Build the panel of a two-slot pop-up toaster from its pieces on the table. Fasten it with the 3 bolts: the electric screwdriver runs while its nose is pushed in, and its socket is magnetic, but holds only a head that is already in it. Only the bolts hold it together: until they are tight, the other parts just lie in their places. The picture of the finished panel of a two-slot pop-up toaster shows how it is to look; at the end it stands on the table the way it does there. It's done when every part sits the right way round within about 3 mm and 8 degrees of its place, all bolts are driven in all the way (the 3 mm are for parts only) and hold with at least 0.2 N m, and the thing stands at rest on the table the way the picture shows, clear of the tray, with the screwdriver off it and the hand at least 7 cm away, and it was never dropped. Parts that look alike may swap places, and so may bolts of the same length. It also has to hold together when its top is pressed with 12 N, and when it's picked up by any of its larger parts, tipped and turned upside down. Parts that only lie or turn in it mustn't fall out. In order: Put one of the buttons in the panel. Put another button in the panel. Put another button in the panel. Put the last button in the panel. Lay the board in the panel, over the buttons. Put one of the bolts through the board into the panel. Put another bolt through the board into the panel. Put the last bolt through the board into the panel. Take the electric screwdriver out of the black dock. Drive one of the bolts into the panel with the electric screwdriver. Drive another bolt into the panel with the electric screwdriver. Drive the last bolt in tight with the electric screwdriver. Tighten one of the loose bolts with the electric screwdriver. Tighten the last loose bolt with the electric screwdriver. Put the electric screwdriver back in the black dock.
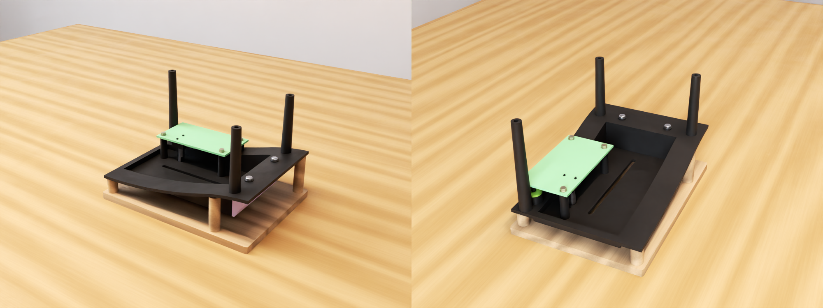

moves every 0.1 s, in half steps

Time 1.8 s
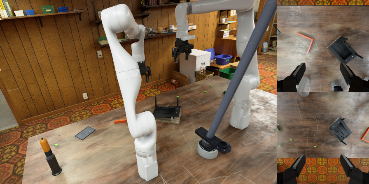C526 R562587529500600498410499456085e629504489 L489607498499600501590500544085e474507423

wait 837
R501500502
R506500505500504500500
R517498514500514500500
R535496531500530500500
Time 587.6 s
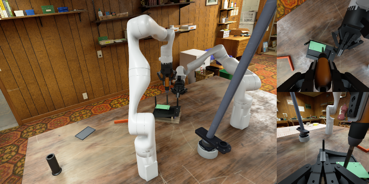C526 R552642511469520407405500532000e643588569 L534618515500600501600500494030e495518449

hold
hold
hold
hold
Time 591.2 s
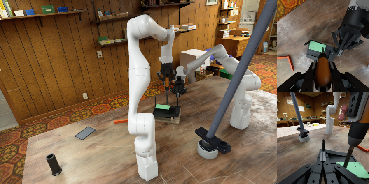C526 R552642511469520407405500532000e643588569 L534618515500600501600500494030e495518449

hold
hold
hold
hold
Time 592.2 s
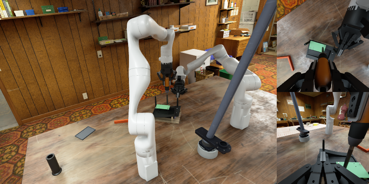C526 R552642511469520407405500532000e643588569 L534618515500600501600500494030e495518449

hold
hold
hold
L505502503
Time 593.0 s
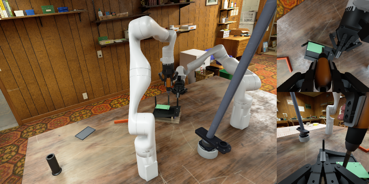C526 R552642511469520407405500532000e643588569 L537620517500600501600500494030e497520451

L503508503
L500506500
L501506498
L502504499
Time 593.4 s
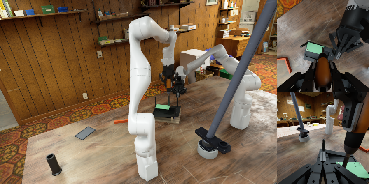C526 R552642511469520407405500532000e643588569 L537622517500600501600500494030e497520452

L502502499
L502504499
L502510499
L500514500
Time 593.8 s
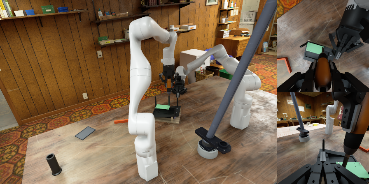C526 R552642511469520407405500532000e643588569 L537622517499600501600501494030e498520452

L500516500
L500514500499500498500
hold
hold
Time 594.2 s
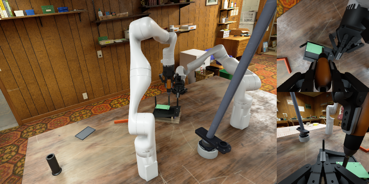C526 R552642511469520407405500532000e643588569 L537623517500600501600500494030e498521453

L499512498
hold
L499512498
hold
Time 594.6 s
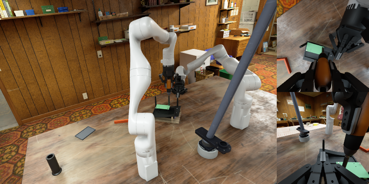C526 R552642511469520407405500532000e643588569 L537623517500600501600500494030e497520453

hold
hold
hold
hold
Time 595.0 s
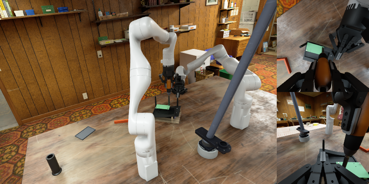C526 R552642511469520407405500532000e643588569 L537623517500600501600500494030e497520453

hold
L499512498
hold
hold
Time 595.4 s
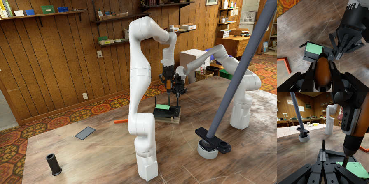C526 R552642511469520407405500532000e643588569 L537623517500600501600500494030e497520453

L500512500
hold
hold
L499512498
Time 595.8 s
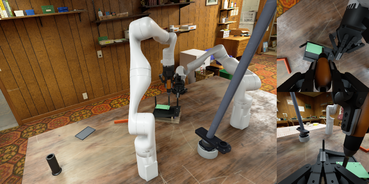C526 R552642511469520407405500532000e643588569 L537623517500600501600500494030e497521453

hold
hold
hold
hold
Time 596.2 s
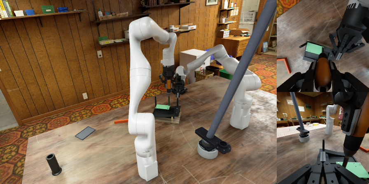C526 R552642511469520407405500532000e643588569 L537623517500600501600500494030e497521453

hold
hold
L499512498
hold
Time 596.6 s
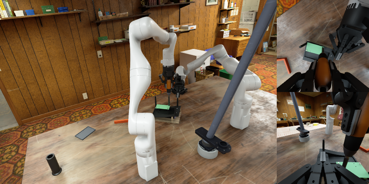C526 R552642511469520407405500532000e643588569 L537624517500600501600500494030e497521453

hold
L500512500
hold
hold
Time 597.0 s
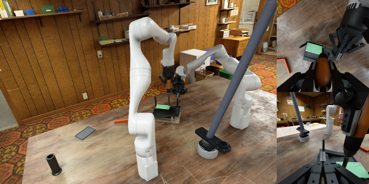C526 R552642511469520407405500532000e643588569 L537624517500600501600500494030e497521453

L501512498
hold
hold
hold
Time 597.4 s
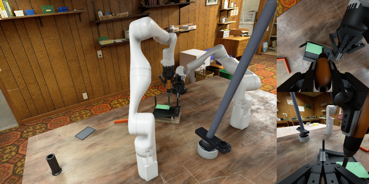C526 R552642511469520407405500532000e643588569 L537624517500600501600500495030e497521453

hold
hold
hold
hold
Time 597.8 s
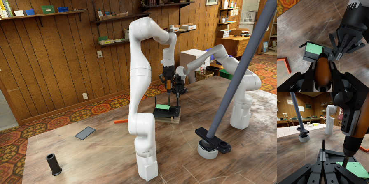C526 R552642511469520407405500532000e643588569 L537624517500600501600500494030e497521453

hold
L499506498
L499498498
L499488498
